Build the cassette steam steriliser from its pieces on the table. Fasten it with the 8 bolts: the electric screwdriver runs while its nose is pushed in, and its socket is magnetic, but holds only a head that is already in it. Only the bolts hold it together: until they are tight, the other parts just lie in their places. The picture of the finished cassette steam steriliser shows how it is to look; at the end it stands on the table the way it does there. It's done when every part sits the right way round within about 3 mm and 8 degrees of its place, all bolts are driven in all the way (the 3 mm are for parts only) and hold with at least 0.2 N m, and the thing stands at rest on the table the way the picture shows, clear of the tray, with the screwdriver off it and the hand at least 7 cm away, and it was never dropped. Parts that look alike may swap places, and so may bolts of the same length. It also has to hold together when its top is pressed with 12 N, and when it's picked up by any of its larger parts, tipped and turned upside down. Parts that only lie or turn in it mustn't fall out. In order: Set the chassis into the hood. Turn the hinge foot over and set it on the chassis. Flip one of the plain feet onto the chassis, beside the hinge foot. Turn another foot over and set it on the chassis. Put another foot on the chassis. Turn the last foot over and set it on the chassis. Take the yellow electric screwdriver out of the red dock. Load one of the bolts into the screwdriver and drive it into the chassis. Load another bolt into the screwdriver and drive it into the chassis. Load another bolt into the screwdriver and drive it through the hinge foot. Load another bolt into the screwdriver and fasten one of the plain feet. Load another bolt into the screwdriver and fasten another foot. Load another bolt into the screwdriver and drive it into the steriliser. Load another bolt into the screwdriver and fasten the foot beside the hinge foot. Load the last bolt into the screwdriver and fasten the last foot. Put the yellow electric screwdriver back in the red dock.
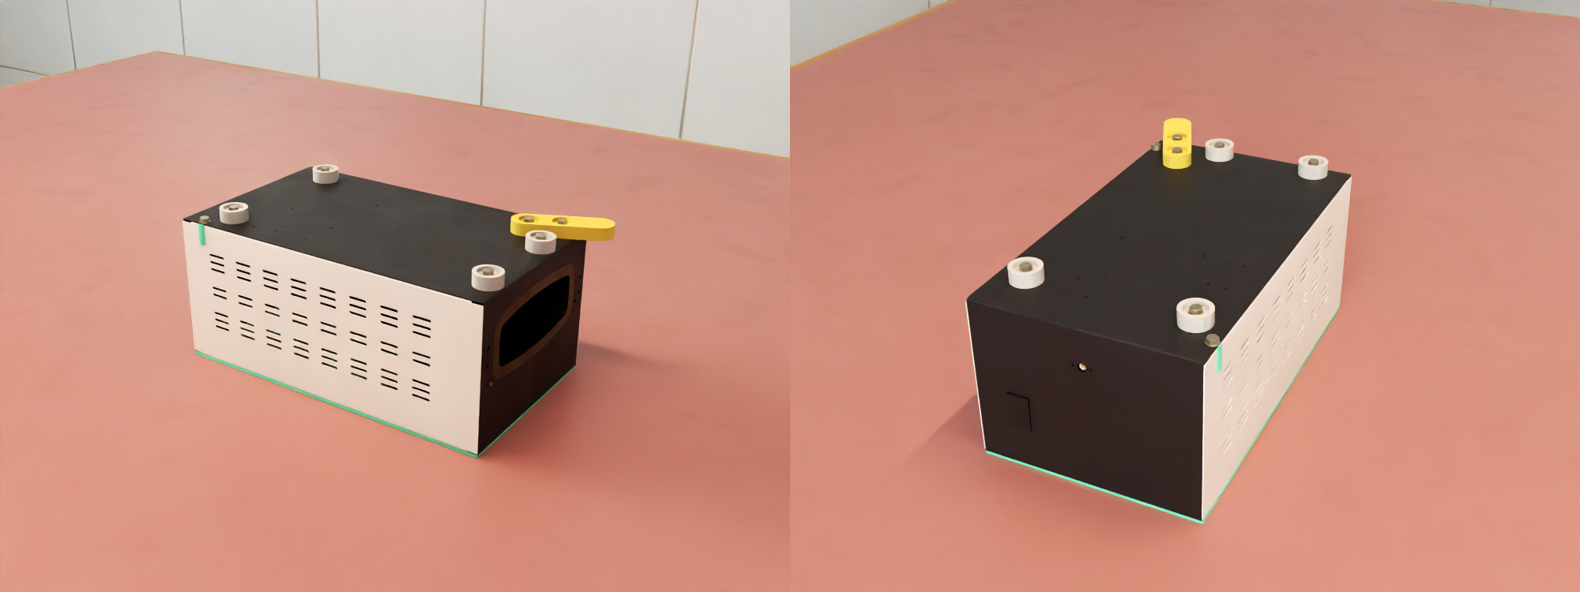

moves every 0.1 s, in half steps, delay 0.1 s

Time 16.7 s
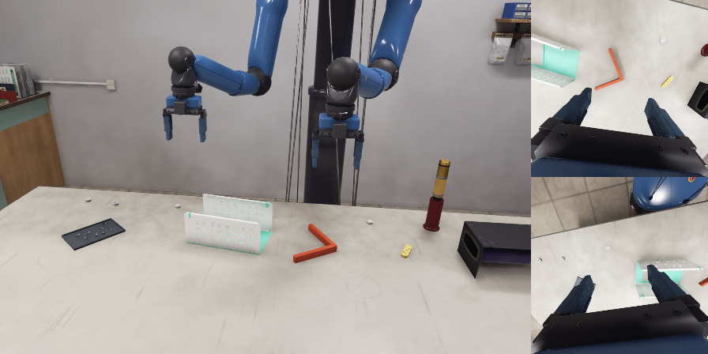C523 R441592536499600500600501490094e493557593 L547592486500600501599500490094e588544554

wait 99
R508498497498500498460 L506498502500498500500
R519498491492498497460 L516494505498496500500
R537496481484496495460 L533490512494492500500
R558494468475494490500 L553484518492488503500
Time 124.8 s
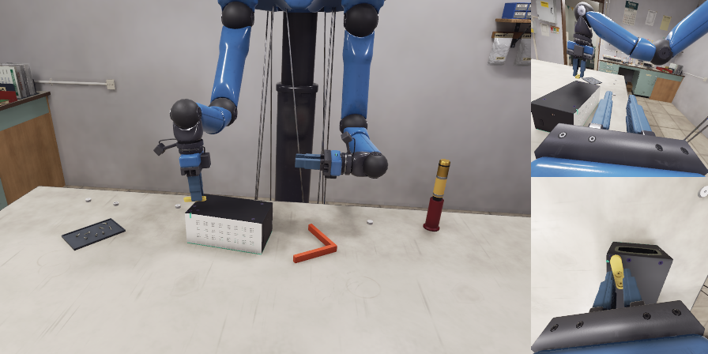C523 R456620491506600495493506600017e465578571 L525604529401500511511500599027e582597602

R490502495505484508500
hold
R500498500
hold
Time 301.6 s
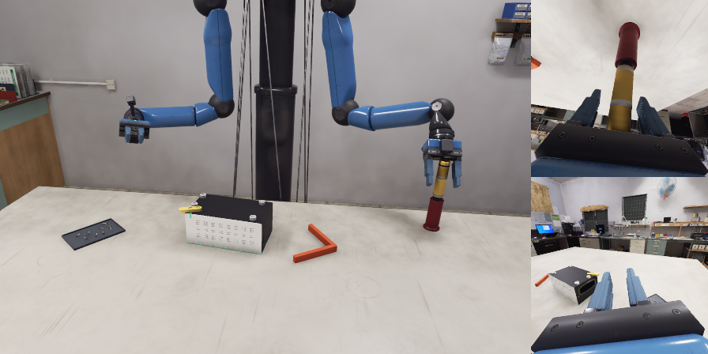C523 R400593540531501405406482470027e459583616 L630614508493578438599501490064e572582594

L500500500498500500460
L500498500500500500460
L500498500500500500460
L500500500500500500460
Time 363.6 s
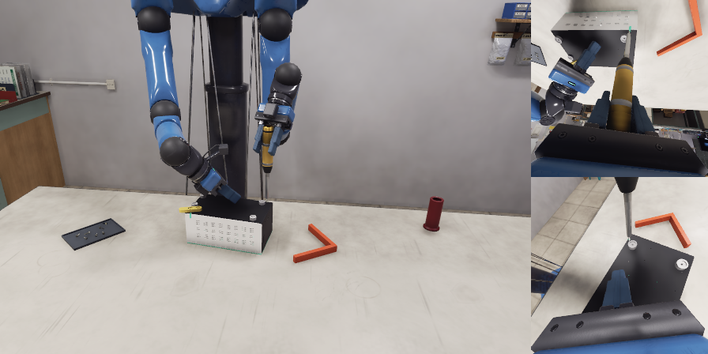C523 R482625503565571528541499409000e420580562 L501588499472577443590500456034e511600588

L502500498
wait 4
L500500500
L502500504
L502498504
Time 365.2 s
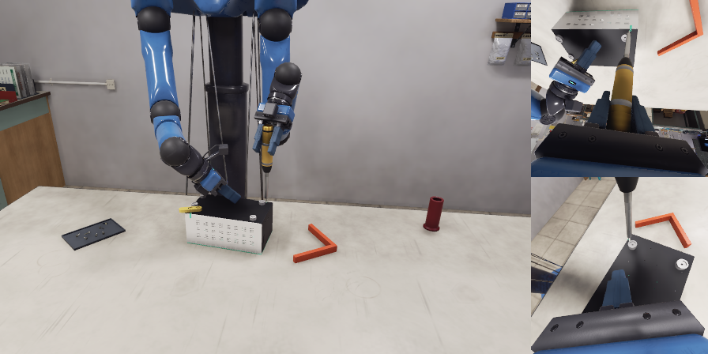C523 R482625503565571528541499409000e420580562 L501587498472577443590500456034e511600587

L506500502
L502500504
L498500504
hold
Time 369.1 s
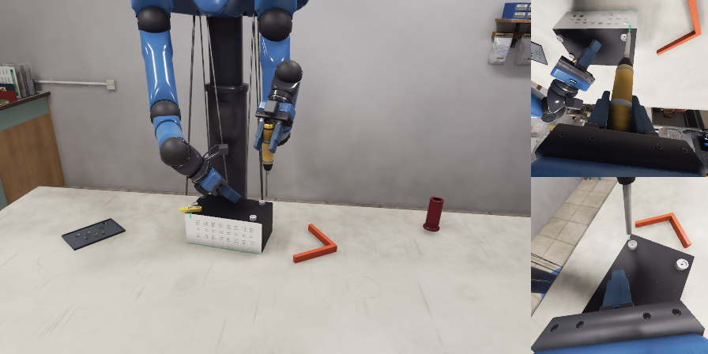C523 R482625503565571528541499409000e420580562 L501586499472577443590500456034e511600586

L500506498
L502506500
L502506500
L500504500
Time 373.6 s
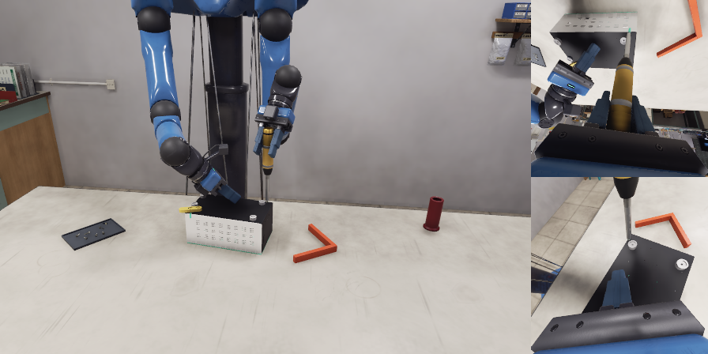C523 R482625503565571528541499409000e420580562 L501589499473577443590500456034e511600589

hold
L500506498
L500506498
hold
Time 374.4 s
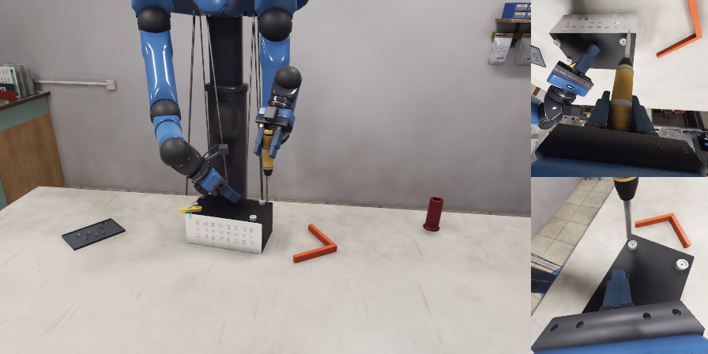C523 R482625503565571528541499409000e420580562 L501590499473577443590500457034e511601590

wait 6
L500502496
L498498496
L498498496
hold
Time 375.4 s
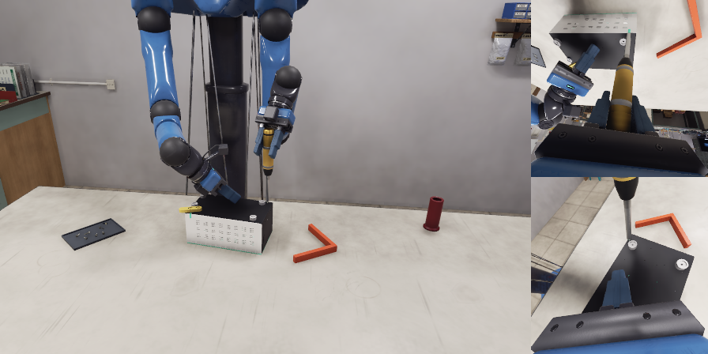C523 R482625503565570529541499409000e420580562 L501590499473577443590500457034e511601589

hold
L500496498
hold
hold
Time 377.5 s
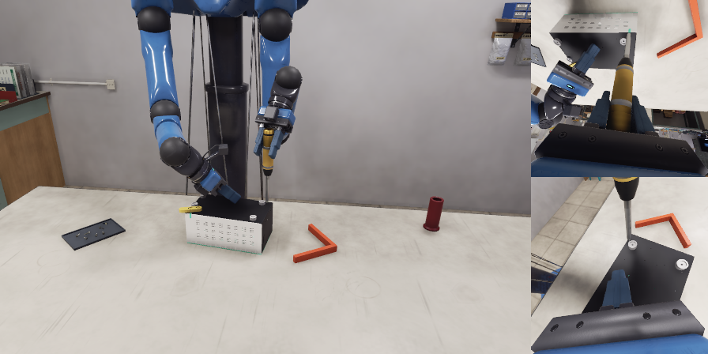C523 R482625503565570528541499409000e420580562 L501590499472577443590500456034e511601590

L500508498
hold
hold
L498506496
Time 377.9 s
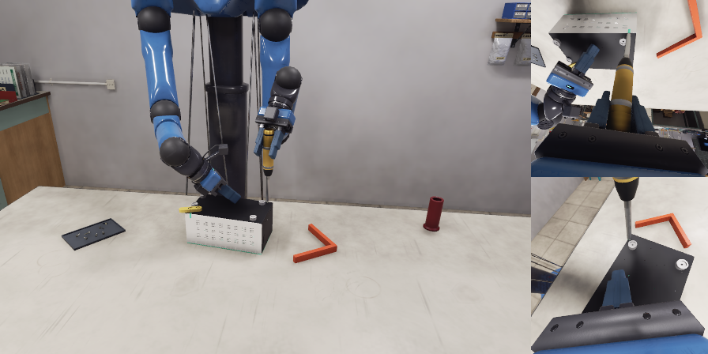C523 R482625503565570528541499409000e420580562 L502590499473577442590500457034e511601590

hold
L498506496
hold
L500508498
hold
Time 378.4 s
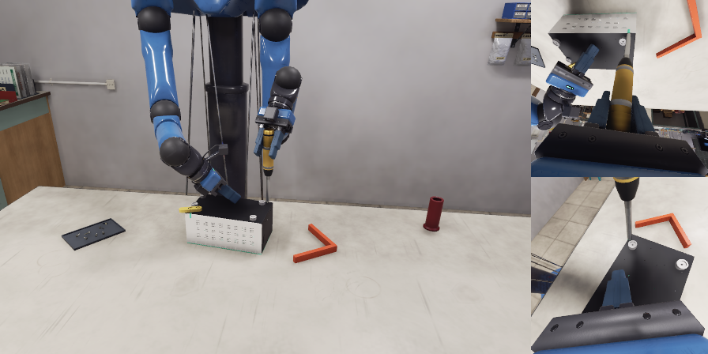C523 R482625503565570528541499409000e420580562 L501590499473577443590499456034e511601590

hold
hold
hold
L498508496
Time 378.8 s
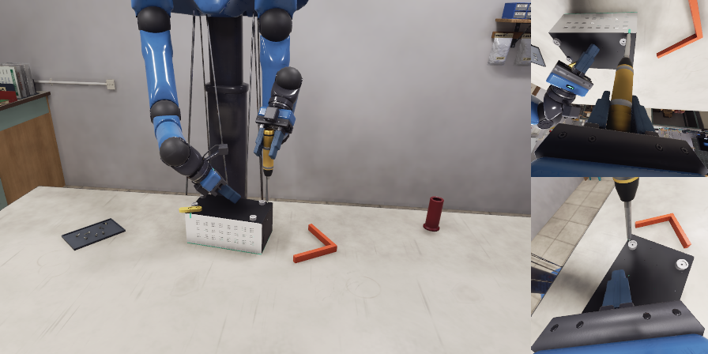C523 R482625503565570528541499409000e420580562 L501590499472577442590500457034e511601590

L498510496
hold
L500510498
hold
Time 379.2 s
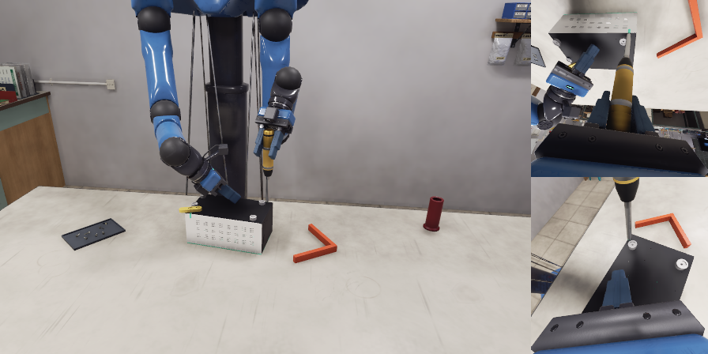C523 R482625503565570528541499409000e420580562 L501590499472577442590500457034e511601590

hold
hold
hold
hold
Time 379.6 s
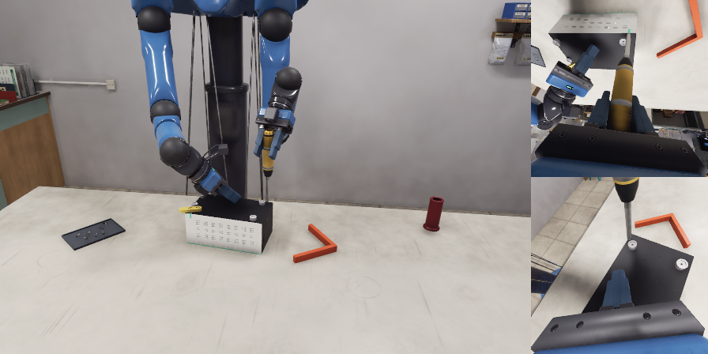C523 R482625503565570528541499409000e420580562 L501591499472577442590500457034e511601590

hold
R502510502 L500510498
R502512502
hold
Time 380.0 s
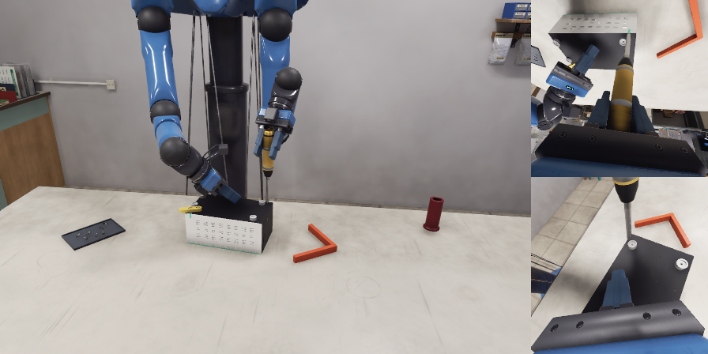C523 R482625503565571528541499409000e420580562 L501591499472577442590500457034e511601590

hold
hold
hold
hold
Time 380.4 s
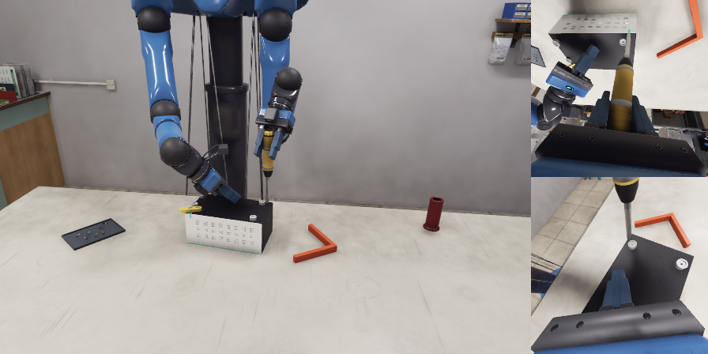C523 R482625503565571528541499409000e420580562 L501591499472577442590500457034e511601590

hold
hold
R502510502
hold
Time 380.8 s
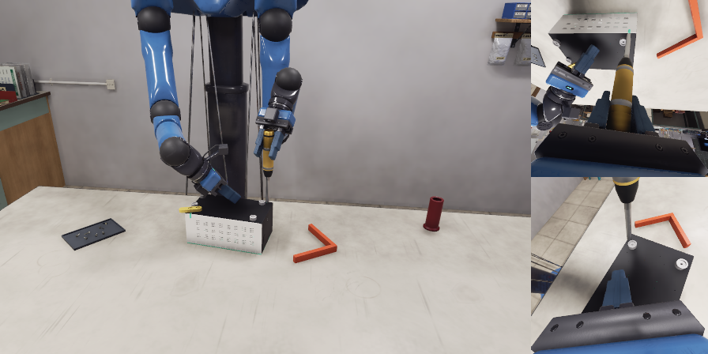C523 R482625503565571528541499409000e420580562 L501591499472577442590500457034e511601591

hold
hold
hold
R500512502
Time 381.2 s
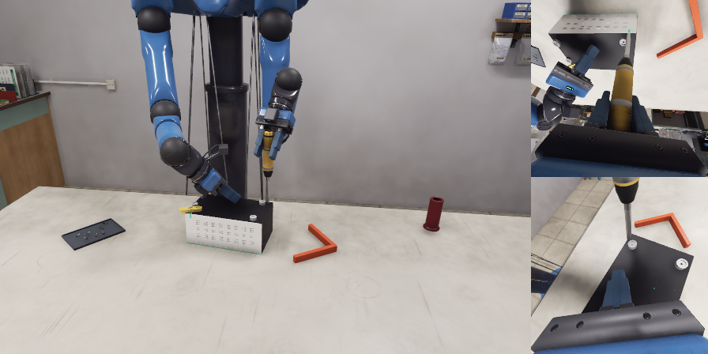C523 R482625503565571528541499409000e420580562 L501591499472577442590500457034e511601591

L498508498
hold
L500508498
hold
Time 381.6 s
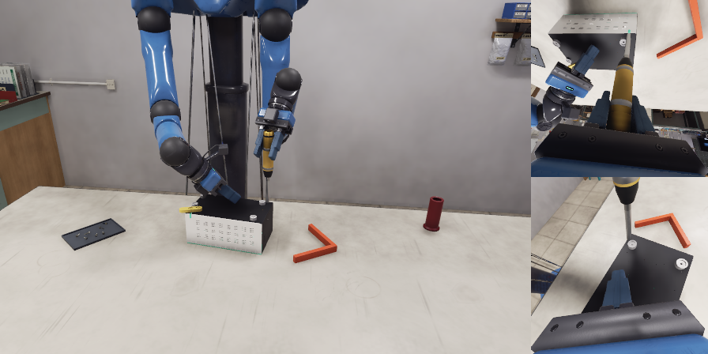C523 R482625503565571528541499409000e420580562 L501591499472577442590500457034e511601591

hold
hold
hold
hold
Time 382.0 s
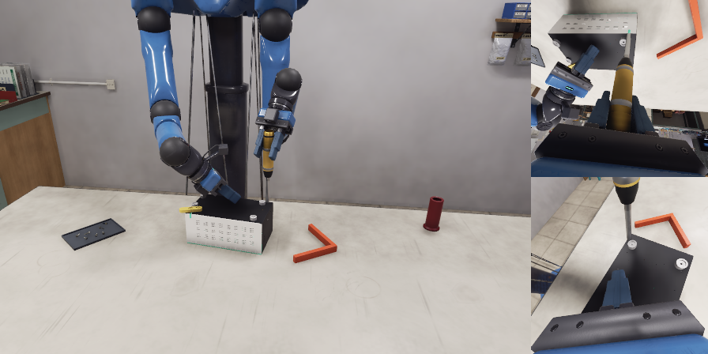C523 R482625503565571528541499409000e420580562 L501591499472577442590500457034e511601591

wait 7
L498502498
L498494498
L500486498
L500478498
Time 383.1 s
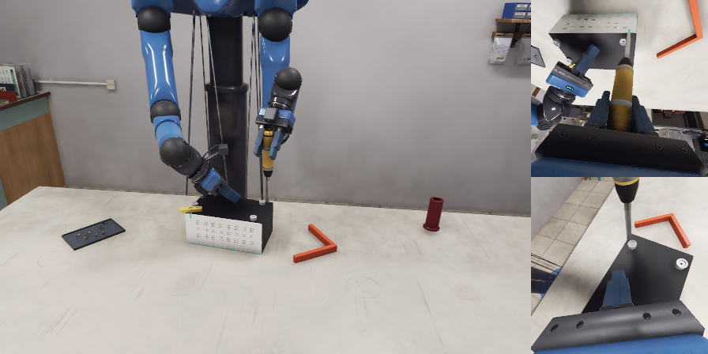C523 R482625503565570528541499409000e420580562 L501590499472577443590500456034e511601590

L500478500
L500484500
L500490498
hold
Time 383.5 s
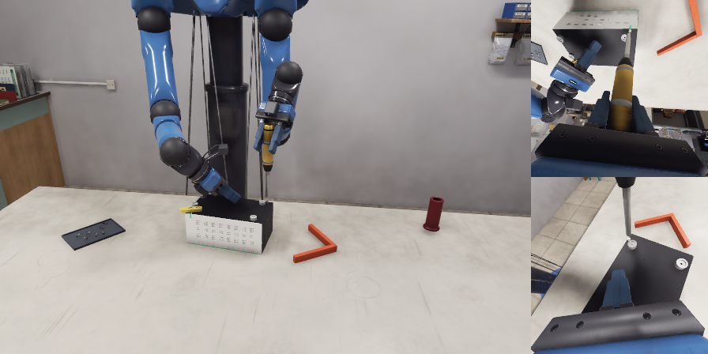C523 R482625503565570528541499409000e420580562 L501586499472577443590501457034e511600587

hold
hold
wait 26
R500510502
R498506500
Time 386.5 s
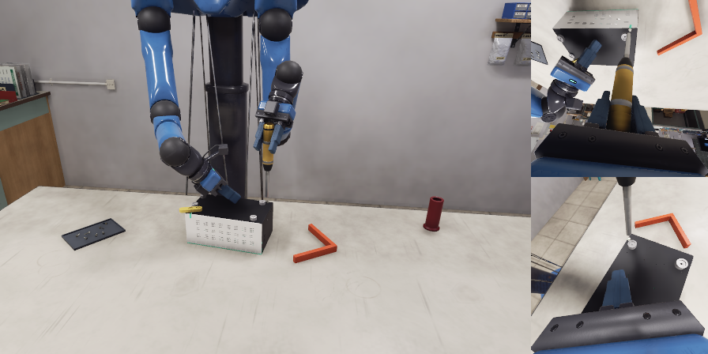C523 R482625503565570528541499409000e420580562 L501586499472577443590501456034e511600586

R494498498
R482486495494498500500
R470474494484494499509
R453470493470486498500
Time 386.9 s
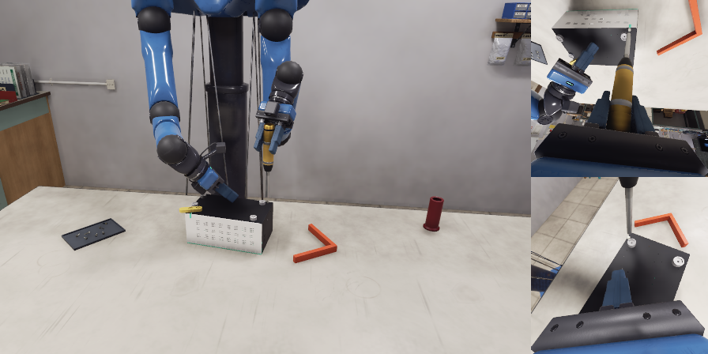C523 R480623502565572527542496409000e419581562 L501586498472577443590501456034e511600586

R439472494456476495500
R429478495442468496500
R421486493432462499500
R413492494430456503500
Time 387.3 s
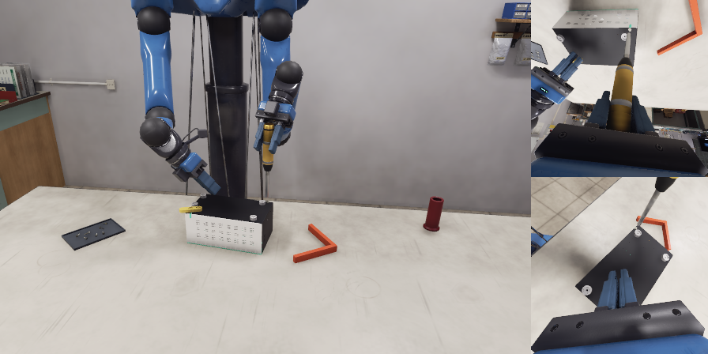C523 R465617501562577511558463428008e413587569 L501586499472577443590501456034e511600586

R407494494430454509500
R405498494435452515500
R403500495439452520500
R402502497444450524500
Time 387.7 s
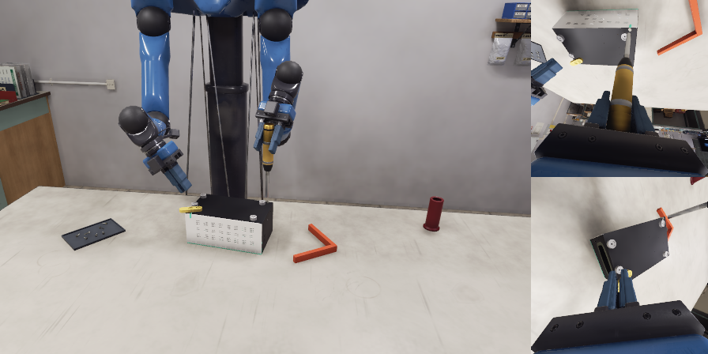C523 R445616499555583490580444479008e405593579 L501586499472577443590501456034e511600586

R400502501448450528500
R398502501452450531500
R400504499458448535500
R402514499466446536500
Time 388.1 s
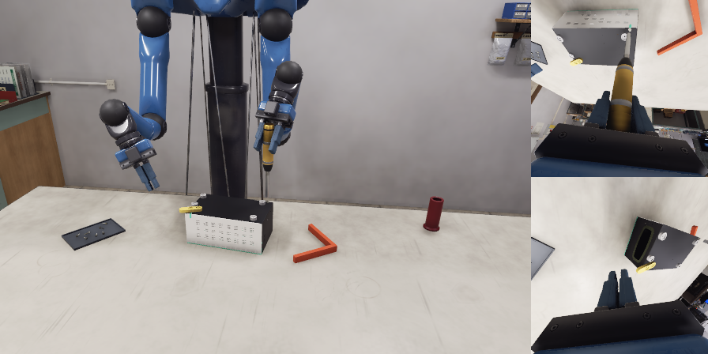C523 R422616499543587475588465531008e400597587 L501586499472577443590501456034e511600586

R406528500474444536500
R414544502484442533500
R420556504492438531500
R426562507498436528500
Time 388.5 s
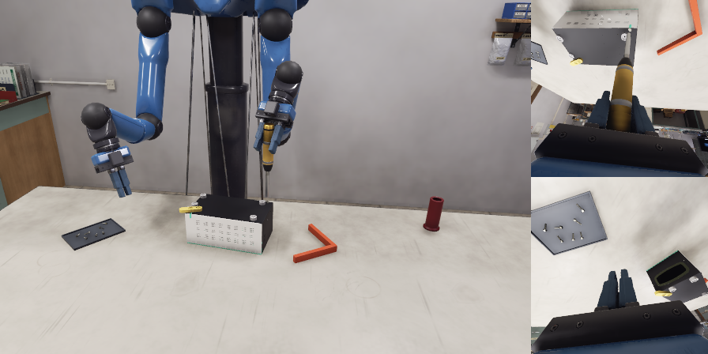C523 R402624499531592476570495571008e396597588 L501586499472577443590501456034e511600586

R430564509504438526500
R442564508505448520500
R454560505505460514500
R472552504505476508500
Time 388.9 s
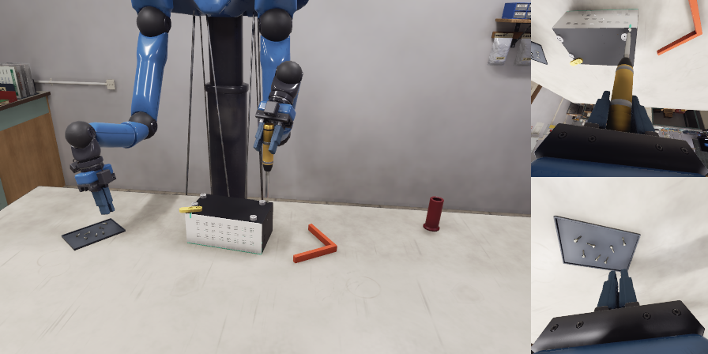C523 R388638501522597490534502594008e393595583 L501586499472577443590501456034e511600586

R490540503502488504500
R496528502
R500518500
R500508500
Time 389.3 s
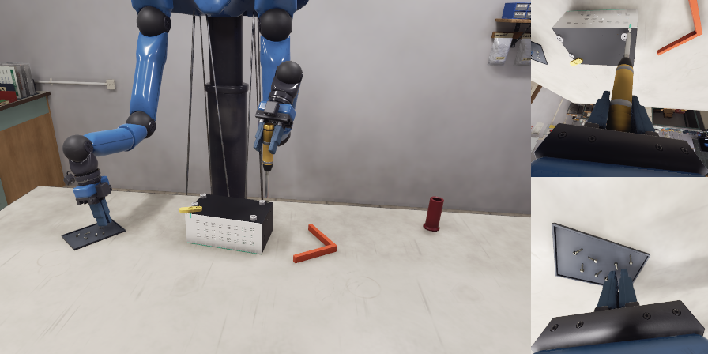C523 R385647501520598494525501597008e392594582 L501586499472577443590501456034e511600586

hold
hold
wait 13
R498502500
R496506498
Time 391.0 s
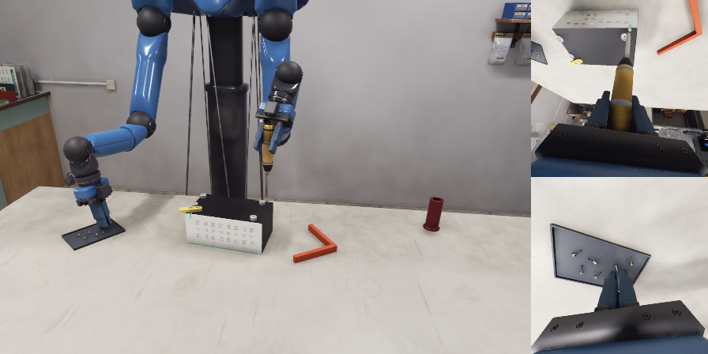C523 R385647501520598494525501597008e392594582 L501586499472577443590501456034e511600586

R496508498
R498508500
R500506502
R500504502
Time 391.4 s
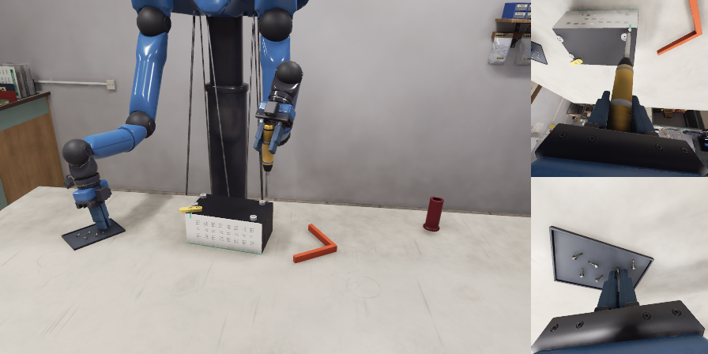C523 R384649501520598494526501597008e392594582 L501586499472577443590501456034e511600586

hold
R500502500
R500504500
hold
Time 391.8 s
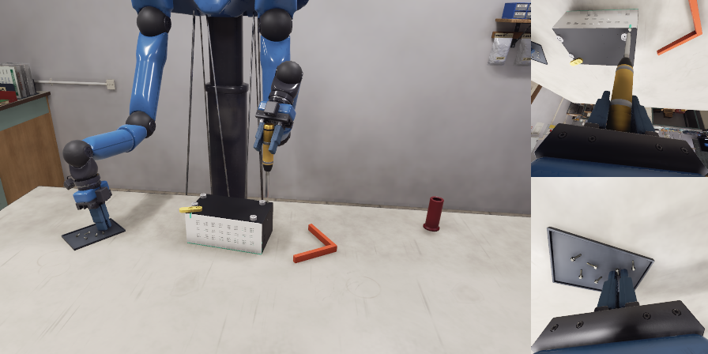C523 R384650501520598494526501597008e392594582 L501586499472577443590501456034e511600586

R500504500
hold
R500500500
hold
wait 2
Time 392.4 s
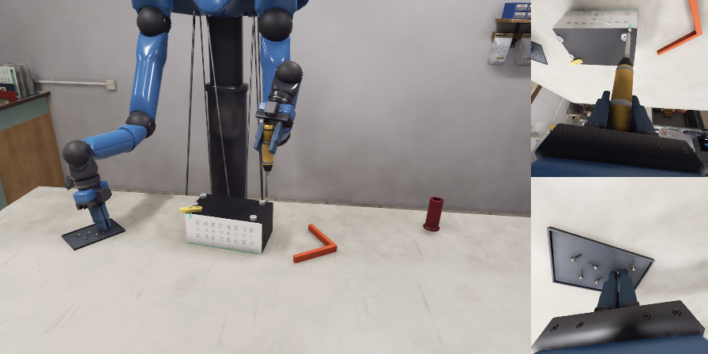C523 R384650501520598494525501597008e392594582 L501586499472577443590501456034e511600586

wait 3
R500500502500500500497
hold
hold
R498500500500500500503
hold
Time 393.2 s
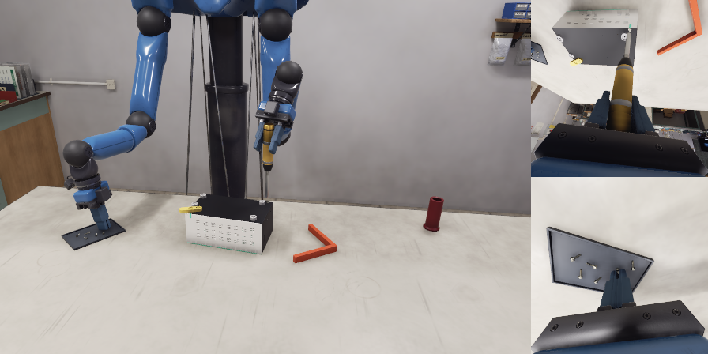C523 R384650501520598494525501597002e392594582 L501586499472577443590501456034e511600586

R500500500
hold
hold
hold
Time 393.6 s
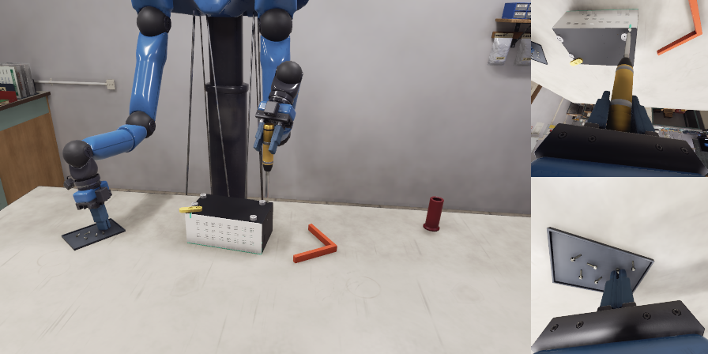C523 R384650501520598494525501597003e392594582 L501586499472577443590501456034e511600586

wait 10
R500492500 L498494502
R500482500 L496490502
R502468500500506498500 L486486501
R504460502500514496500 L470484500500502500500
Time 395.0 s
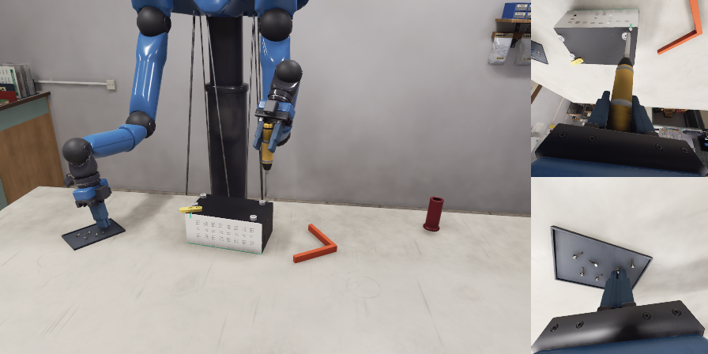C523 R384647501520598494526501597003e392594582 L501585499472577443590501456034e511600586

R508462503503530488500 L446484502500504500500
R512468503505548480500 L426486505500506500500
R514476503508564473500 L412488506500508500500
R516484505512576467500 L404488505500508500500
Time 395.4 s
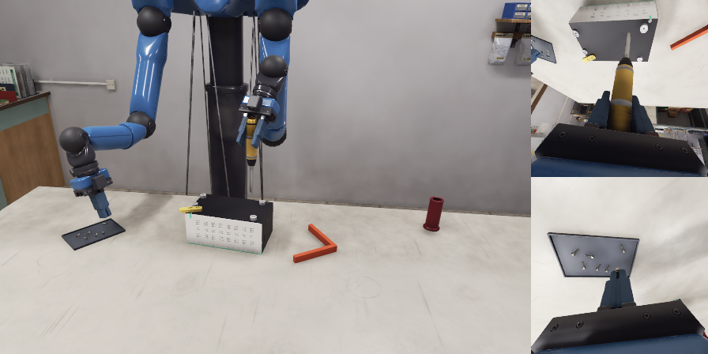C523 R387639501529595489553494585003e391595583 L487582499470577444589500453034e508599583

R519488507515580463500 L402490505500508500500
R521488507519580461500 L402490505500508500500
R521488507523576458500 L404490505500508502500
R519488507527574456500 L404490507500508502500
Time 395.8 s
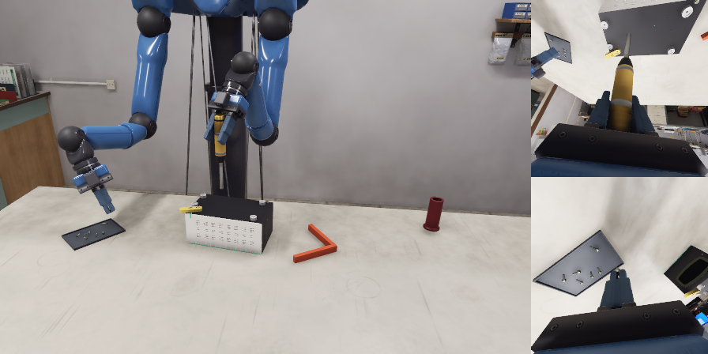C523 R391637503545586478586465538003e391597589 L465581500467577446586500448034e500598580

R519488507533572454500 L404490505500508500500
R519488507537568453500 L402490505500508500500
R519488507539566451500 L400490505500508500500
R517486507541564449500 L400490507500506500500
